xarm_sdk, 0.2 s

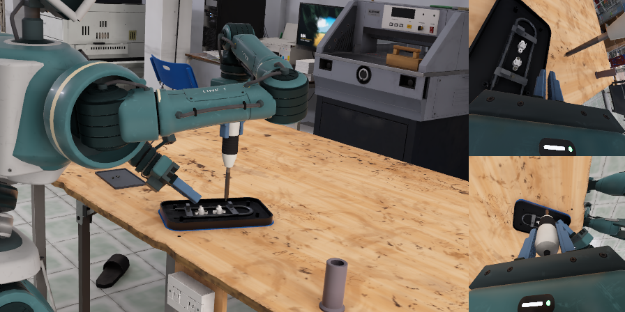R 446 -104 244, 0 1 -100, -99 -11 0, 37. L 402 -39 71, 56 -60 -57, -38 -80 47, 6. Base. Camera -485 -1133 592, 65 71 -28, 75 -66 6
right.set_servo_cartesian([445.7, -104.4, 243.8, -179.9, 0.4, -83.9])
right.set_gripper_position(285)
left.set_servo_cartesian([401.7, -38.5, 71.1, 140.3, -42.7, 3.8])
left.set_gripper_position(43)
base.move(0.0, 0.0, 0.0)

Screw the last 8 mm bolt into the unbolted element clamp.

right.set_servo_cartesian([484.1, -74.8, 233.5, -179.7, 0.5, -83.9])
right.set_gripper_position(1)
left.set_servo_cartesian([403.9, -7.7, 69.6, 135.2, -27.1, 20.1])
left.set_gripper_position(60)
base.move(0.0, -0.2, 0.0)
